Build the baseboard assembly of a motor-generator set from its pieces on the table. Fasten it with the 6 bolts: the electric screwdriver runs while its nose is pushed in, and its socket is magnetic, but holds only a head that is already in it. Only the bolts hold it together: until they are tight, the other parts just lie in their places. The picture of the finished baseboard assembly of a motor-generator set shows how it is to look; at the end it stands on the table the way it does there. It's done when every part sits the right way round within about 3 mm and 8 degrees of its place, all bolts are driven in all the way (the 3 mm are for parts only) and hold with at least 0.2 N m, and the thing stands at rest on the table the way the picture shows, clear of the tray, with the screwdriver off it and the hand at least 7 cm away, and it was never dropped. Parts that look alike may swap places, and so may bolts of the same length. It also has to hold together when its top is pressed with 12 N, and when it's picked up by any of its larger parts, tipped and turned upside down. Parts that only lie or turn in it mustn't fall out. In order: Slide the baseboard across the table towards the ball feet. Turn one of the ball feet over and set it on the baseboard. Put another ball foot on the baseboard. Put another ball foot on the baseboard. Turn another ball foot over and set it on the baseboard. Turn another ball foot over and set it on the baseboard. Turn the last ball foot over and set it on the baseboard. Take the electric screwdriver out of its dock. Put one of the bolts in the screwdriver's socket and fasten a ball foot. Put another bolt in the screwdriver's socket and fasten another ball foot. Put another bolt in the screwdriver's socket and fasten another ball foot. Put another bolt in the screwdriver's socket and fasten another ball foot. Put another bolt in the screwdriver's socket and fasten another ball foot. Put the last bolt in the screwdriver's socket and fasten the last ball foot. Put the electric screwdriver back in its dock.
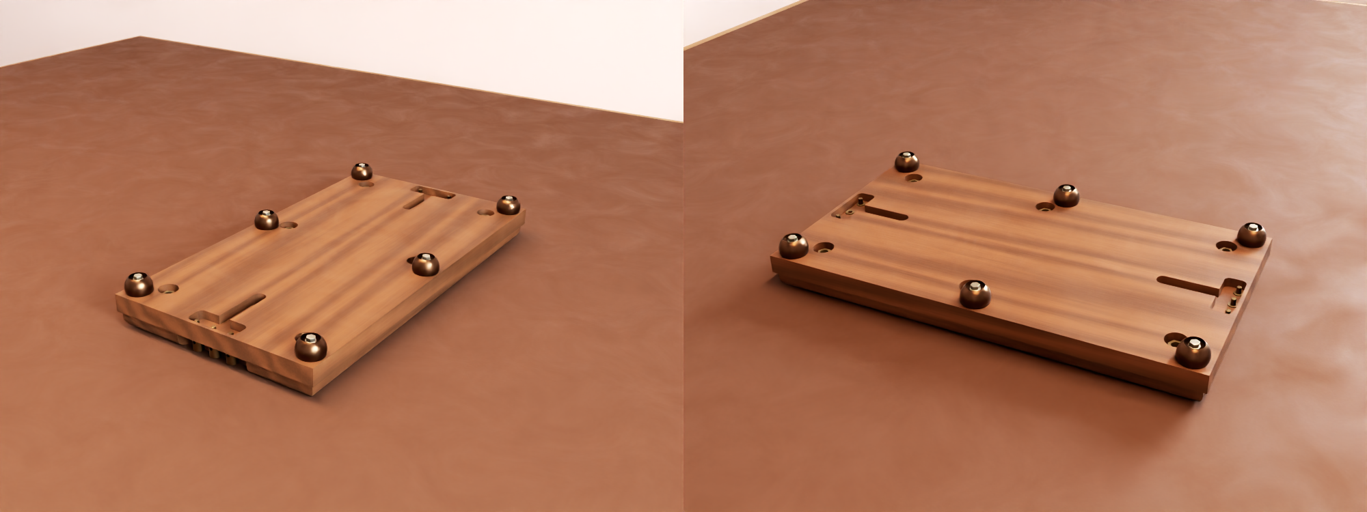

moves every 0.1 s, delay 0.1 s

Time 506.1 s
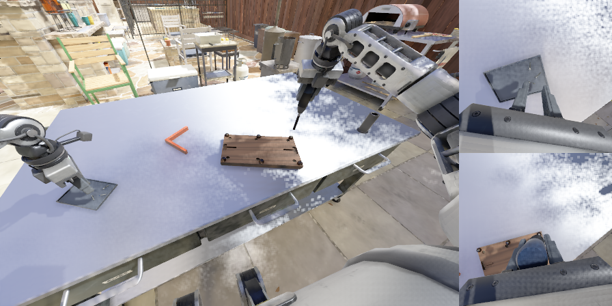C546 R567564382504595532599500488034e598535305 L389603314501600501576500435027e378520248 E482545

L498510499
hold
hold
hold
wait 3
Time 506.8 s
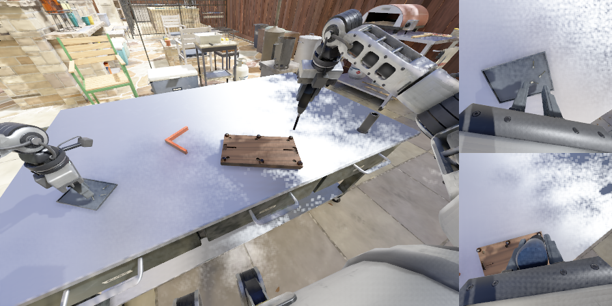C546 R567564382504595532599500488034e598536305 L388607313500600500576500435027e378521248 E482545

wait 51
L499501500
L499502499
L499503499
L499504499
L499505499
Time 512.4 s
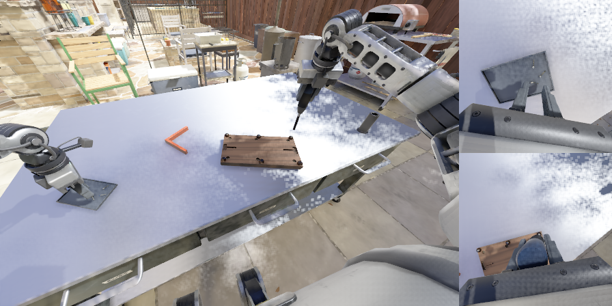C546 R567564382504595532599500488034e598536305 L387608313500600500576500435027e378522248 E482545

L499505499
L498505499
L498505499500499500500
L498505500
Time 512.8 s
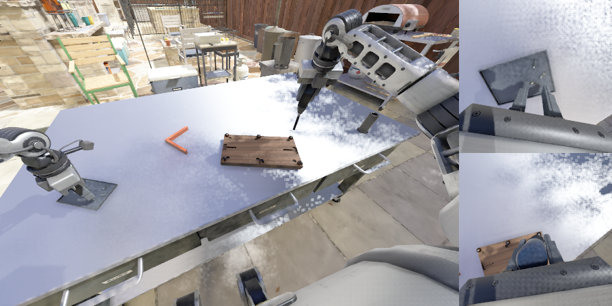C546 R567564382504595532599500488034e598536305 L387610313500600500576500436027e378523248 E482545

L499505500
L499505500
L499505500
L499505500
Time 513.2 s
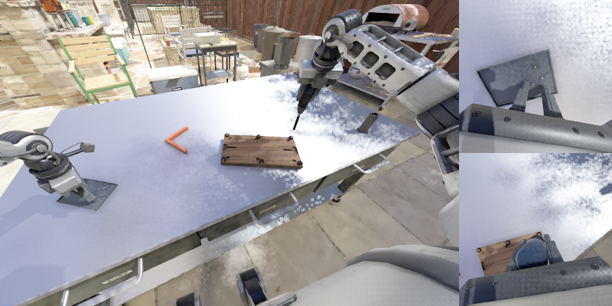C546 R567564382504595532599500488034e598536305 L386612313500600500577500436027e378524249 E482545

L499505499
L500506499
L500505499
L501504500e499506500
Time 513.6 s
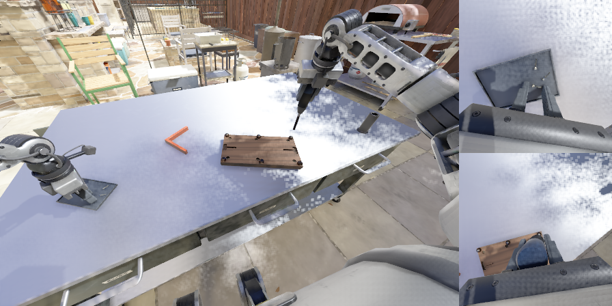C546 R567564382504595532599500488034e598536305 L386615313500600500577500436027e378525249 E482545

hold
L500503499e499506499
R500499500 L500500500e500500500
hold
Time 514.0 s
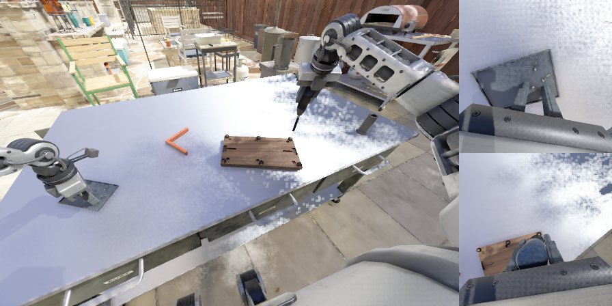C545 R567566382504595532599500488034e598536305 L386616313500600500577500436027e378528249 E482545

hold
hold
hold
hold
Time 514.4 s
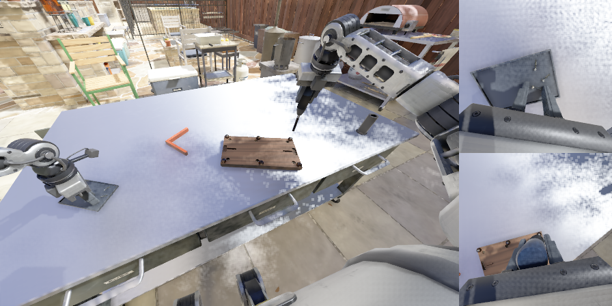C546 R567566382504595532599500488034e598536305 L386617313500600500577500436027e378528249 E482545

L500500499500500500497
hold
L499500500500500500497
hold
L500500500500500500497
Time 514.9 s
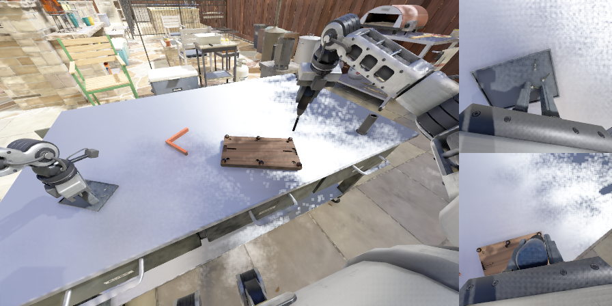C546 R567566382504595532599500488034e598536305 L386617313500600500577500436020e378528249 E482545

hold
L500500500500500500497
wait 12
L500499500
L499495500
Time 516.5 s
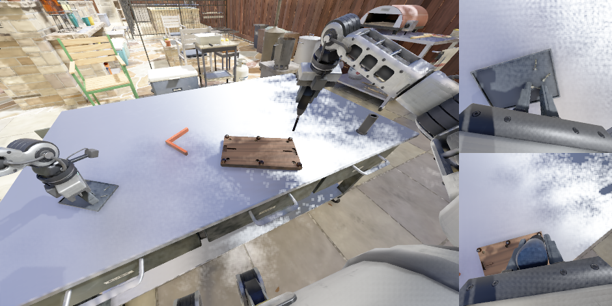C546 R567566382504595532599500488034e598536305 L386617313500600500577500436018e378528249 E482545

L497491501
L489492504
L483497507
L486503506
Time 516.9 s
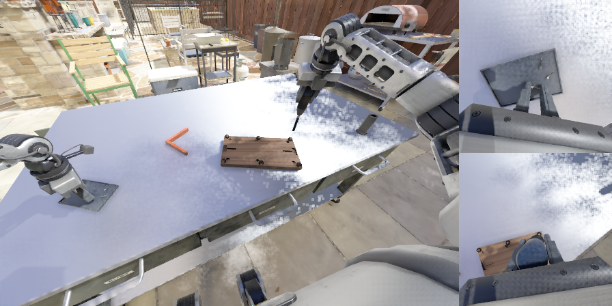C546 R567566383504595532599500488034e598536305 L383614314500600500577500436018e378528249 E482545

L493506504
L497504502
hold
hold
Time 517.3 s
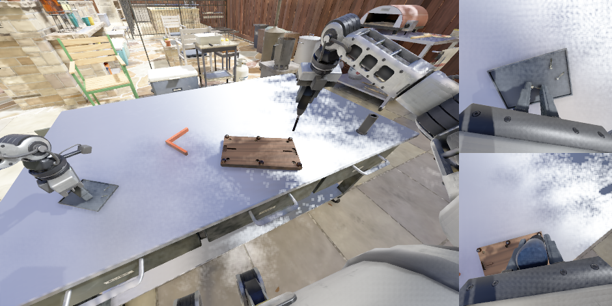C546 R567566382504595532599500488034e598536305 L380616316500600500577500436018e379529251 E482545

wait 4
L500501500
L500502500
L500502500
L501502501
L501502501
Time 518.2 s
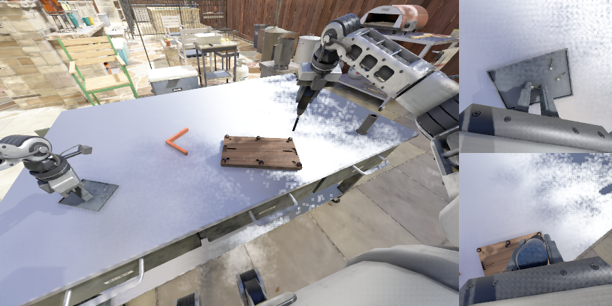C546 R567566382504595532599500488034e598536305 L380616315500600500577500436018e379530251 E482545

L500502500
L500502500
L500503500
L500500500500500500508
hold
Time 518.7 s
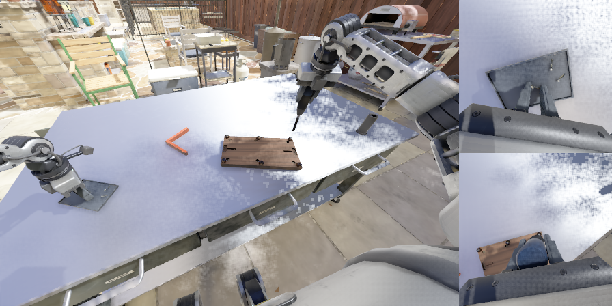C545 R567566383504595532599500488034e598536305 L380617316500600500577500436018e379530251 E482545

hold
hold
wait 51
L500496500
L499491500500499500500
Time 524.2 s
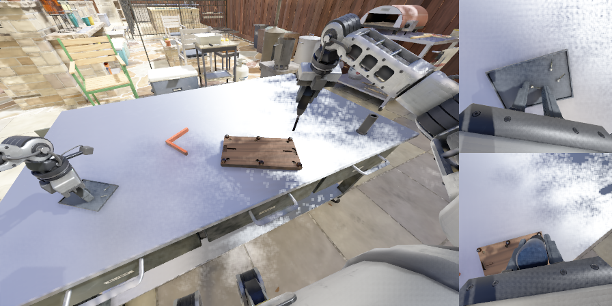C546 R567566382504595532599500488034e598536305 L380616316500600500577500436026e379530251 E482545

L499485499500492500500
L501482498500483500503
L502484499500476500500
L501490499500472500497
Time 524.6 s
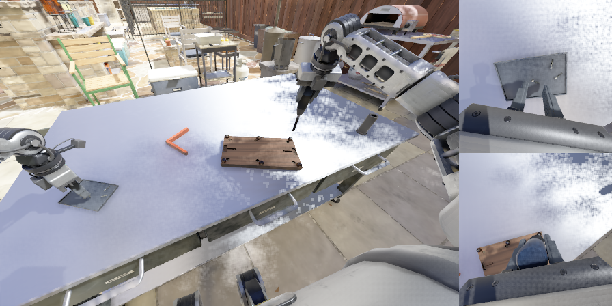C546 R567566382504595532599500488034e598536305 L380610315500600500587500451029e378527249 E482545

L501493499500470500500
L501495500500469500497
L501495500500469500500
L501495499500469500497e501493500
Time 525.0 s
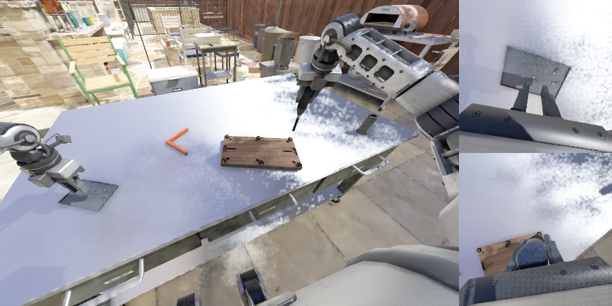C546 R567566382504595532599500488034e598536305 L381607315499600500600501495024e378525248 E482545

L501495498500469500500
L502495498500469499497
L501495499500469499500
L500495499500469500500
